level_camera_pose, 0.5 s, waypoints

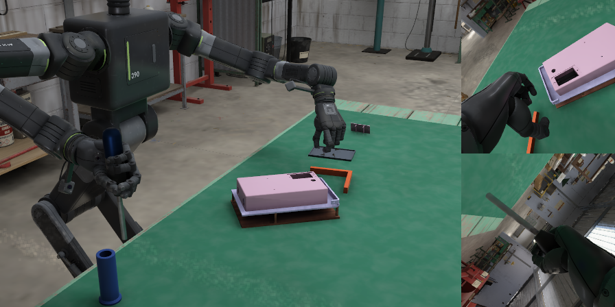R -207 425 907, 27 8 -96, 95 12 27, 0, tips 16 47 122, 23 58 124, 6 53 124, -10 37 76, -22 36 73. L 258 589 1509, -9 100 -1, -24 -1 97, 31, tips 16 -12 116, 17 -72 107, 6 -44 74, -10 -40 66, -21 -39 59. Base. Camera 719, 0 37 93, 100 1 0
R448606477527508404595512527000t500500500i500500500m500500500r500500500l500500500 L564647627491600499476499597031t500500500i500500500m500500500r500500500l500500500 B500500500

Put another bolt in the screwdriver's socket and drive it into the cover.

R451606476527509404595512528000t500506497i500498499m500497499r500504490l501503486 L574646657494600501465497594007t502481491i501513500
